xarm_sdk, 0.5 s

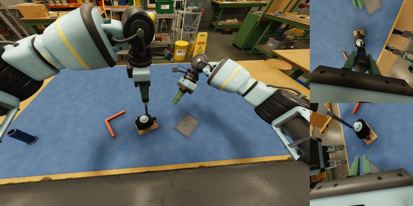R 515 -134 941, -38 52 -76, 89 -1 -45, 10. L 469 14 1063, 0 0 -100, -100 0 0, 35. Base. Head -4 50. Camera 175 -6 1342, 64 -5 -77, -7 -100 0
right.set_servo_cartesian([514.9, -134.0, 940.6, -149.4, -27.3, 74.4])
right.set_gripper_position(77)
left.set_servo_cartesian([468.5, 13.9, 1063.0, -180.0, -0.2, -89.7])
left.set_gripper_position(267)
base.move(0.0, 0.0, 0.0)
head.move(-4.1, 49.9)

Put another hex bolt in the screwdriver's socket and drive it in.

right.set_servo_cartesian([488.7, -182.9, 887.5, -162.4, -4.5, 50.8])
left.set_servo_cartesian([468.4, 13.9, 1063.4, -179.9, -0.2, -89.7])
left.set_gripper_position(0)
base.move(0.0, 0.1, 0.0)
